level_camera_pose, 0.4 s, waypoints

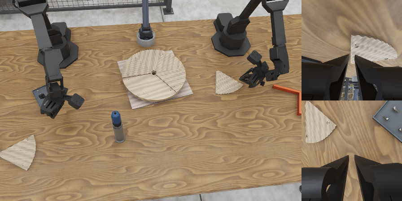R -378 904 507, -23 94 -26, 18 30 94, 10. L 458 939 747, -48 77 41, -65 0 -76, 10. Camera 1744, 2 84 55, 100 -2 0
R405726377477594474518530594010 L615735437452577541435500424010

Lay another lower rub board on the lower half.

R386731366457584467465518592010 L615735437451577540435499424010
